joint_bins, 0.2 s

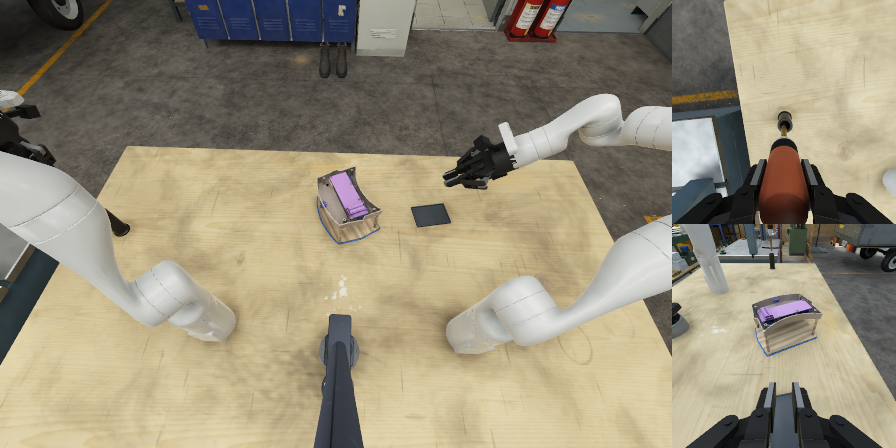R joints -67 51 -64 107 -6 56 104, 431 -294 201, 0 77 -64, 100 0 0, 17. L joints -48 24 9 79 -4 77 64, 335 718 292, 0 0 -100, -11 -99 0, 36. Camera -93 3 810, 51 2 -86, 5 -100 0

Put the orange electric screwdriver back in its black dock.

128 128 128 128 128 128 128 51 128 133 127 149 127 102 129 61
